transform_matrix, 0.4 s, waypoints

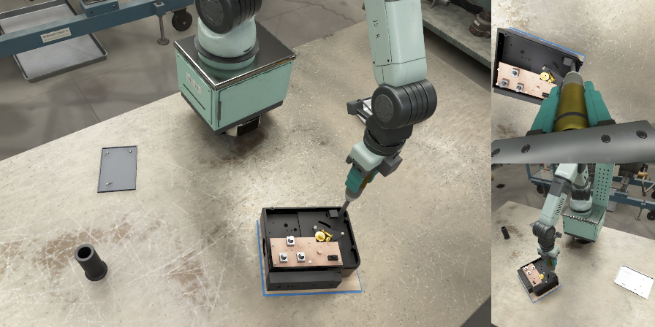R 472 -8 220, -1 3 -100, 0 100 3, 34. Camera 662 -489 829, -46 40 -80, 57 82 8
matrix: -1.000 0.001 -0.007 0.472 0.001 0.999 0.033 -0.008 0.007 0.033 -0.999 0.220; gripper: 0.034

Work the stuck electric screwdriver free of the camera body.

matrix: -1.000 0.001 -0.010 0.472 0.001 1.000 0.021 -0.008 0.010 0.021 -1.000 0.221; gripper: 0.024
